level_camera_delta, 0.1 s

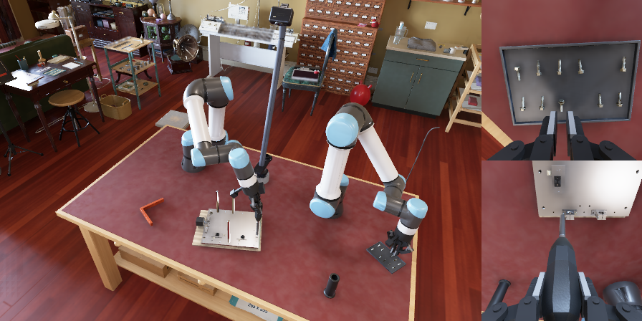R 97 1020 998, 33 94 -4, 9 1 100, 32. L 725 1207 917, -1 100 0, -47 0 88, 10. Camera 1252, 1 61 79, 100 -2 0

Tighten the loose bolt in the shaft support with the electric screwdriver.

R500499500500500500490 L500504500500500499500
